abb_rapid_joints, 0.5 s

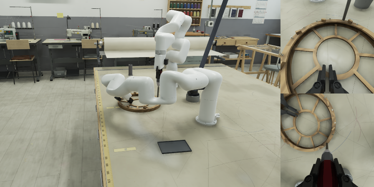R joints 31 -23 24 143 9 59 82, 261 -41 198, 2 -1 -100, -56 -83 0, 32. L joints -24 86 78 84 -39 82 -99, 481 5 34, -61 -36 -70, -50 87 0, 7. Camera 728 1462 645, -20 -91 -35, -98 21 2
T_ROB_R: MoveAbsJ [30.5,-22.9,23.7,142.8,9.3,58.6,82.0], vmax, fine, tool0;
T_ROB_R: g_MoveTo 31.6;
T_ROB_L: MoveAbsJ [-24.2,85.9,77.8,84.3,-38.8,82.4,-99.2], vmax, fine, tool0;
T_ROB_L: g_MoveTo 7.0;

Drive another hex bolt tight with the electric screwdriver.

T_ROB_R: MoveAbsJ [30.5,-22.6,23.8,143.5,9.3,58.0,82.0], vmax, fine, tool0;
T_ROB_R: g_MoveTo 0.0;
T_ROB_L: MoveAbsJ [-24.2,86.2,77.1,84.5,-39.3,81.9,-99.3], vmax, fine, tool0;
T_ROB_L: g_MoveTo 8.3;
